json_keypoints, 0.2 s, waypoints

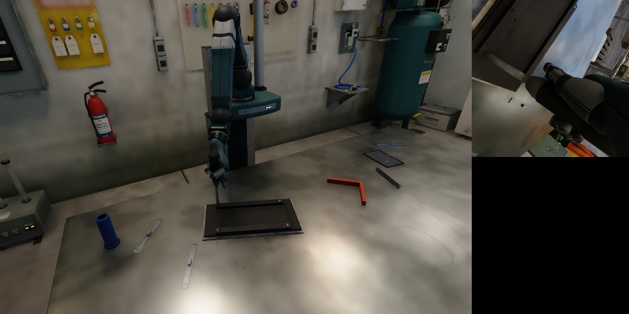R 534 -373 158, 18 -86 -48, 87 36 -33, 0, tips 66 96 78, 21 31 71, 4 33 70. Base. Camera 1212 -543 600, -81 35 -47, 42 91 -5
{"arm": {"points": [512.9, -269.5, 215.9, 525.6, -376.2, 161.5, 543.0, -368.9, 155.0], "thumb": [65.8, 95.7, 78.2], "index": [21.3, 31.0, 71.3], "middle": [4.2, 33.4, 70.3]}, "base": [0.0, 0.0, 0.000]}

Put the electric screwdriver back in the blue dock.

{"arm": {"points": [513.2, -268.7, 216.8, 525.6, -374.9, 161.4, 543.0, -367.6, 154.9], "thumb": [64.1, 95.9, 79.4], "index": [21.4, 33.9, 63.2], "middle": [4.8, 35.9, 60.1]}}
